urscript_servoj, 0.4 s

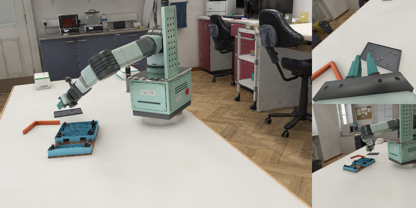R joints -85 94 -60 115 -10 -23 -74, 508 156 828, 82 -16 -54, -19 -98 0, 20. Camera -783 1411 1347, 48 -83 -30, -87 -48 -6
servoj([-1.4781, 1.6447, -1.0542, 2.0021, -0.1699, -0.3948, -1.2947])
rq_move(201)

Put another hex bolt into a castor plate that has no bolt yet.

servoj([-1.4515, 1.8679, -1.1052, 1.8498, -0.0007, -0.2546, -1.2270])
